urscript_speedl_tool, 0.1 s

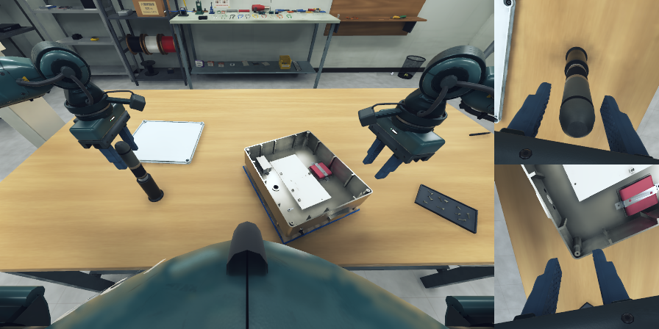R 301 314 276, 0 100 0, -17 0 99, 36. L -303 318 318, 1 100 0, 1 0 -100, 56. Base. Head 0 48. Camera 509, 0 74 67, 100 0 0

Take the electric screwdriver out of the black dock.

speedl(in_tool([0.000, 0.000, 0.000, 0.00, 0.00, 0.00]), a=5) # right
rq_move(172) # right
speedl(in_tool([0.000, 0.000, 0.062, 0.00, 0.00, 0.00]), a=5) # left
rq_move(126) # left
set_base([0.000, 0.000, 0.00])
set_head([0.00, 0.00])
